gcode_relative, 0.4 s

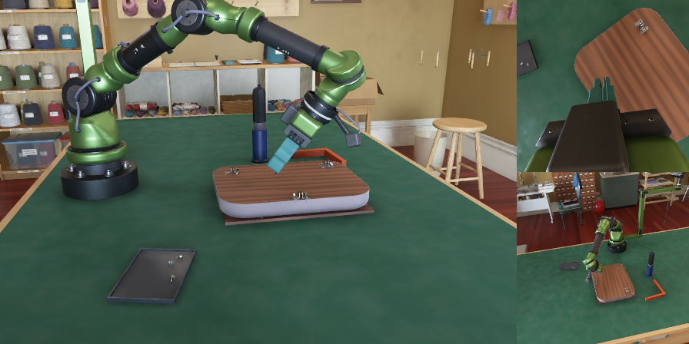R 374 -223 103, -52 24 -82, 41 91 0, 5. Camera 200 -1078 375, 15 94 -32, 99 -16 -1

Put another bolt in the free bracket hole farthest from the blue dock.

G91 G1 X9.1 Y-15.2 Z0.2 A-5.8 B-14.0 C29.1 S5.0
